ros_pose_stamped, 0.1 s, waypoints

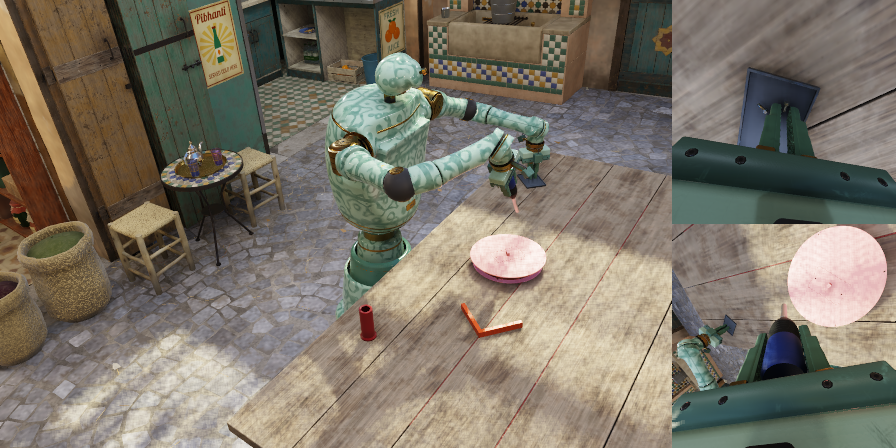R 536 -32 294, 0 49 -87, 1 -87 -49, 37. L 384 548 15, 0 0 -100, 69 72 0, 10. Base. Camera 1136 -1468 1173, -57 62 -54, 78 62 -11
right_pose: {position: {x: 0.5357, y: -0.0324, z: 0.2943}, orientation: {x: -0.968, y: -0.003, z: 0.000, w: 0.252}}
right_gripper: {position: 0.0371}
left_pose: {position: {x: 0.3842, y: 0.5476, z: 0.0150}, orientation: {x: -0.374, y: -0.927, z: 0.000, w: 0.000}}
left_gripper: {position: 0.0096}
base: {forward: 0.0000, left: 0.0000, turn_left: 0.000}

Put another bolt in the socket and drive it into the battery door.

right_pose: {position: {x: 0.5354, y: -0.0325, z: 0.2958}, orientation: {x: -0.968, y: -0.003, z: 0.000, w: 0.250}}
right_gripper: {position: 0.0204}
left_pose: {position: {x: 0.3843, y: 0.5477, z: 0.0145}, orientation: {x: -0.374, y: -0.927, z: 0.001, w: 0.000}}
left_gripper: {position: 0.0099}
base: {forward: 0.0000, left: 0.0004, turn_left: 0.000}
